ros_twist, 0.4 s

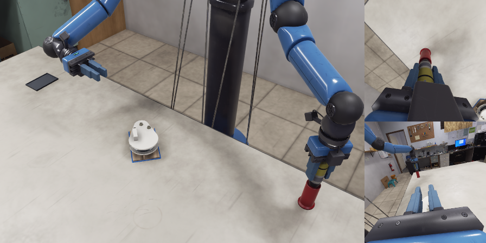R 527 -93 247, 0 99 -11, 100 0 0, 19. L 398 594 132, 0 -1 -100, 71 -71 0, 33. Base. Camera 1096 659 818, -61 -46 -65, -60 80 0

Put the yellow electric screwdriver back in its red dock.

right_twist: {linear: {x: 0.000, y: 0.000, z: 0.000}, angular: {x: 0.00, y: 0.00, z: 0.00}}
right_gripper: {position: 0.019}
left_twist: {linear: {x: 0.001, y: 0.000, z: -0.003}, angular: {x: -0.01, y: 0.00, z: 0.00}}
left_gripper: {position: 0.066}
cmd_vel: {linear: {x: 0.000, y: 0.000}, angular: {z: 0.000}}
